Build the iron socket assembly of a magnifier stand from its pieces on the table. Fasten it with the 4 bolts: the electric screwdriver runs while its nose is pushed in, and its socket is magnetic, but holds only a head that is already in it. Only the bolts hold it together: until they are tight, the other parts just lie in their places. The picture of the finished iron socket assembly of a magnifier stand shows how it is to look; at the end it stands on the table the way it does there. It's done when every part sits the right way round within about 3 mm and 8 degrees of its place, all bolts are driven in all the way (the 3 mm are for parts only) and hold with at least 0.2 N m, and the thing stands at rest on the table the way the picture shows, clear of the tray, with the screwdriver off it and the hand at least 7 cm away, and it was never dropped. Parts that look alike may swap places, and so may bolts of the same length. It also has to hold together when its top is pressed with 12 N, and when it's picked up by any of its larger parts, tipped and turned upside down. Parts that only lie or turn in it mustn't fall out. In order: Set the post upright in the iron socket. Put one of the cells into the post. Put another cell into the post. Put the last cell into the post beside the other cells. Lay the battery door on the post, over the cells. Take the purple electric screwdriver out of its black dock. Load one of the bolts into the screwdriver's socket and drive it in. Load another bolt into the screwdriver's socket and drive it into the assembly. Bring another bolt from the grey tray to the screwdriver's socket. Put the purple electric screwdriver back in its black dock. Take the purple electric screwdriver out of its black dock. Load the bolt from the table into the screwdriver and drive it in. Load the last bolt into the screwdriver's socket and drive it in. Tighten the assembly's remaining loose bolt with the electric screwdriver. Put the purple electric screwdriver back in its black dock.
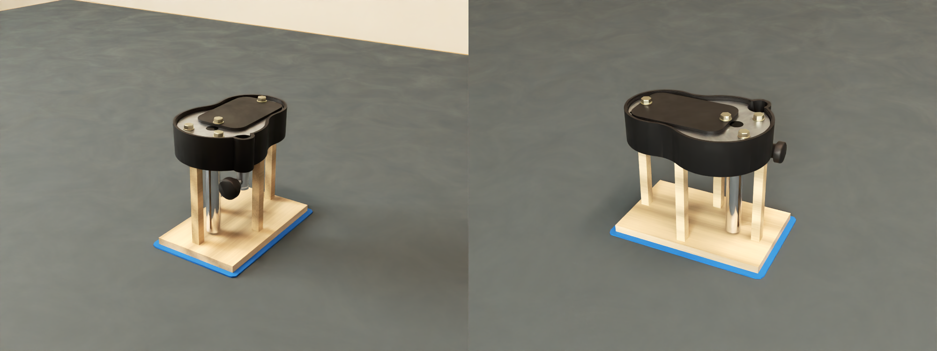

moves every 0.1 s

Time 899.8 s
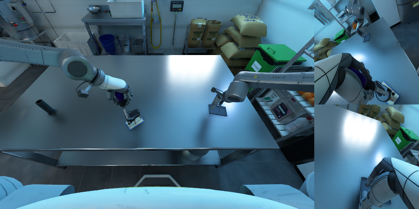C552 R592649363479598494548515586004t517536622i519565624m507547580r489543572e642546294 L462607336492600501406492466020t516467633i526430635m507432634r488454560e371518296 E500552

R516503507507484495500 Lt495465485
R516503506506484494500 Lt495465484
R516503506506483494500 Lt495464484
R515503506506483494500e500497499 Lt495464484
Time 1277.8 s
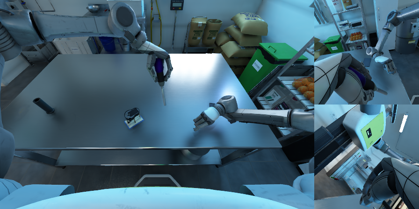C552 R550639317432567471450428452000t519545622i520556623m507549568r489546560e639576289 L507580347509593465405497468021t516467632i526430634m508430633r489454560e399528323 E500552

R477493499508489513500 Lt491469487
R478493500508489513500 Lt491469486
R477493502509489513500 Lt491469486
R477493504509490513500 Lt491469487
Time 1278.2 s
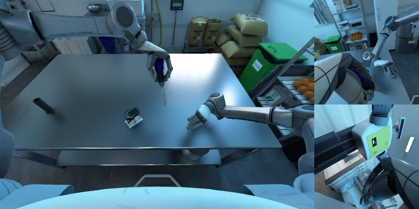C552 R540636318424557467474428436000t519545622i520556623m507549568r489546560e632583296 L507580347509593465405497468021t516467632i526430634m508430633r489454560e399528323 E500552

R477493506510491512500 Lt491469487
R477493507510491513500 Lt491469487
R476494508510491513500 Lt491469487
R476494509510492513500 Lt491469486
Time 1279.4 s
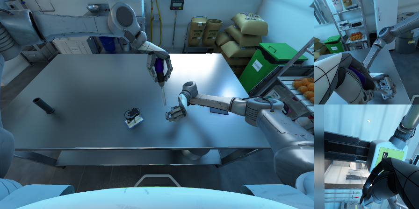C552 R514628328412529461525459412000t519545622i520556623m507549568r489546560e605594313 L507580346509593465405497468021t516467632i526430634m508430633r489454560e399528323 E500552

Rt502507497 Lt491469487
Lt491469486
Rt502507497 Lt491469486
R500499499t502507497 Lt491469487
Rt502507497 Lt491469487
Rt502507497 Lt491469487
Rt502507497 Lt491469486
Rt502507497 Lt491469486
Rt502507497 Lt491469487
Rt502507497 Lt491469487
Rt502507497 Lt491469487
Rt502507497 Lt491469486
Rt502507497 Lt491469486
Rt502507497 Lt491469487
Rt502507497 Lt491469487
Rt502507497 Lt491469487
Rt502507497 Lt491469486
Rt502507497 Lt491469486
Rt502507497 Lt491469487
Rt502507497 Lt491469487
Rt502507497 Lt491469487
Rt502508497 Lt491469486
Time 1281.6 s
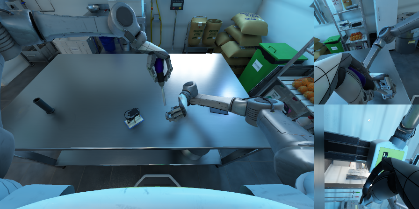C552 R514628328412529461525459412000t519545622i520556623m507549568r489546560e605594313 L507580346509593465405497468021t516467632i526430634m508430633r489454560e399528323 E500552

Rt502508497 Lt491469486
Rt503507497 Lt491469487
Rt503507497 Lt491469487
Rt503507497 Lt491469487
Rt503507497 Lt491469486
Rt503507497 Lt491469486
Rt503507497 Lt491469487
Rt503507497 Lt491469487
Rt503507497 Lt491469487
Rt503507497 Lt491469486
Rt503507497 Lt491469486
Rt503507497 Lt491469487
Rt503507496 Lt491469487
Rt503507496 Lt491469487
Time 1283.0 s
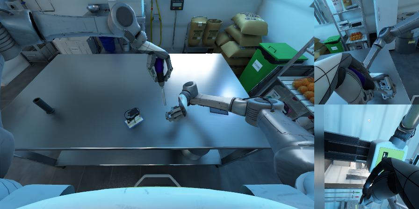C552 R514628328412529461525459412000t519545623i520556623m507549568r489546560e605594313 L507580346509593465405497468021t516467632i526430634m508430633r489454560e399528323 E500552

Rt503507496 Lt491469486
Rt503507497 Lt491469486
Rt503508497 Lt491469487
Rt503508497 Lt491469487
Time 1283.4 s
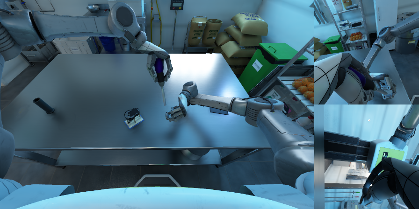C552 R514628328412529461525459412000t519545622i520556623m507549568r489546560e605594313 L507580346509593465405497468021t516467632i526430634m508430633r489454560e399528323 E500552

Rt503507496 Lt491469487
Rt503507496 Lt491469486
Rt503507496 Lt491469486
Rt503508497 Lt491469487
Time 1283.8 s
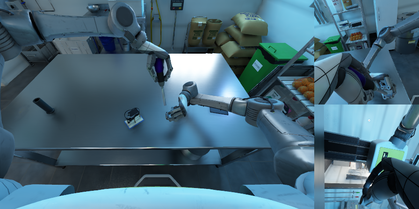C552 R514628328412529461525459412000t519545622i520556623m507549568r489546560e605594313 L507580346509593465405497468021t516467632i526430634m508430633r489454560e399528323 E500552

Rt503508497 Lt491469487
Rt503508497 Lt491469487
Rt503507496 Lt491469486
Rt503507496 Lt491469486
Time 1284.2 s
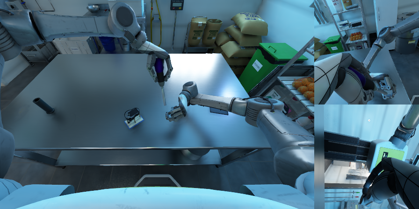C552 R514628328412529461525459412000t519545623i520556623m507549568r489546560e605594313 L507580346509593465405497468021t516467632i526430634m508430633r489454560e399528323 E500552

Rt503507496 Lt491469487
Rt503508497 Lt491469487
Rt503508497 Lt491469487
Rt503508497 Lt491469486
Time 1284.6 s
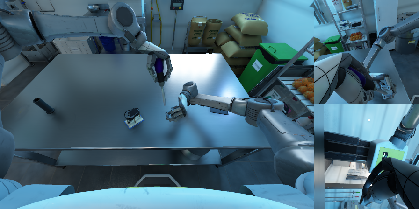C552 R514628328412529461525459412000t519545623i520556623m507549568r489546560e605594313 L507580346509593465405497468021t516467632i526430634m508430633r489454560e399528323 E500552

Rt503507496 Lt491469486m499511496
Rt503507496 Lt491469487
Rt503507496 Lt491469487
Rt503508497 Lt491469486
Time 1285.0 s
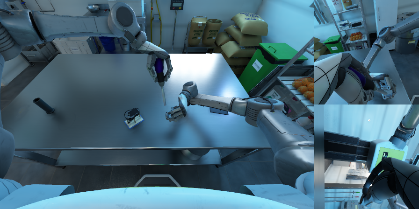C552 R514628328412529461525459412000t519545622i520556623m507549568r489546560e605594313 L507580346509593465405497468021t516467632i526430634m507430633r489454560e399528323 E500552

Rt503508497 Lt491469486m500511495
Rt503508497 Lt491469486
Rt503507496 Lt491469486
Rt503507496 Lt491469487
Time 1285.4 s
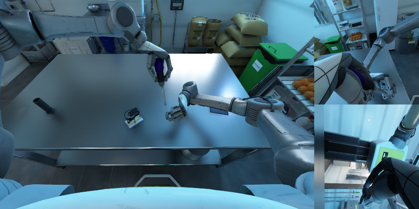C552 R514628328412529461525459412000t519545623i520556623m507549568r489546560e605594313 L507580346509593465405497468021t516467632i526430634m508430633r489454560e399528323 E500552

Rt503507496 Lt491469487
Rt503508497 Lt491469487
Rt503508497 Lt491469487
Rt503508497 Lt491469487
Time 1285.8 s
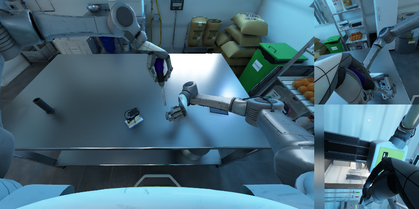C552 R514628328412529461525459412000t519545623i520556623m507549568r489546560e605594313 L507580346509593465405497468021t516467632i526430634m508430633r489454560e399528323 E500552

Rt503507496 Lt491469487
Rt503507496 Lt491469487
Rt503507496 Lt491469487
Rt503508497 Lt491469486
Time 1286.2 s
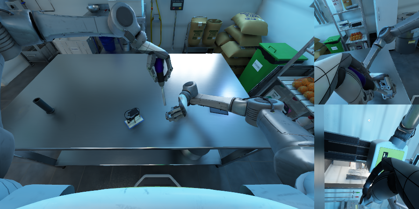C552 R514628328412529461525459412000t519545622i520556623m507549568r489546560e605594313 L507580346509593465405497468021t516467632i526430634m508430633r489454560e399528323 E500552

Rt503508497 Lt491469486
Rt503508497 Lt491469487
Rt504507496 Lt491469487
Rt504507496 Lt491469487
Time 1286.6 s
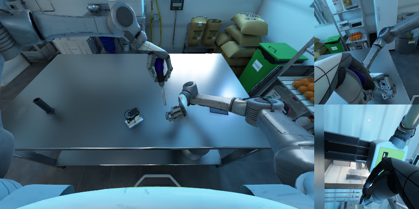C552 R514628328412529461525459412000t519545623i520556623m507549568r489546560e605594313 L507580346509593465405497468021t516467632i526430634m508430633r489454560e399528323 E500552

Rt504507496 Lt491469486
Rt504508497 Lt491469486
Rt504508497 Lt491469486
Rt504508497 Lt491469487
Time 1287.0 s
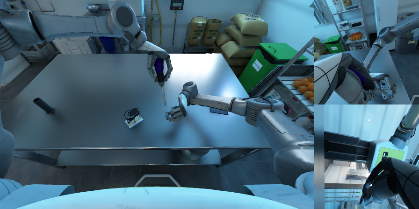C552 R514628328412529461525459412000t519545623i520556623m507549568r489546560e605594313 L507580346509593465405497468021t516467632i526430634m508430633r489454560e399528323 E500552

Rt504507496 Lt491469487
Rt504507496 Lt491469486
Rt504507496 Lt491469486
Rt504508497 Lt491469486
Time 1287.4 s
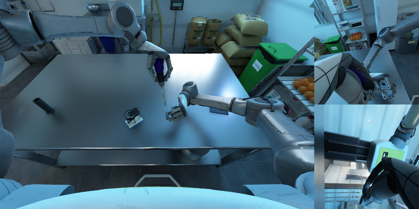C552 R514628328412529461525459412000t519545622i520556623m507549568r489546560e605594313 L507580346509593465405497468021t516467632i526430634m508430633r489454560e399528323 E500552

Rt504508497 Lt491469486
Rt504508497 Lt491469486
Rt504507496 Lt491469486
Rt504507496 Lt491469487
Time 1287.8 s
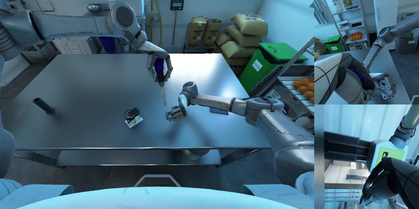C552 R514628328412529461525459412000t519545623i520556623m507549568r489546560e605594313 L507580346509593465405497468021t516467632i526430634m508430633r489454560e399528323 E500552

Rt504507496 Lt491469486
Rt504508497 Lt491469486
Rt504508497 Lt491469486
Rt504508497 Lt491469486
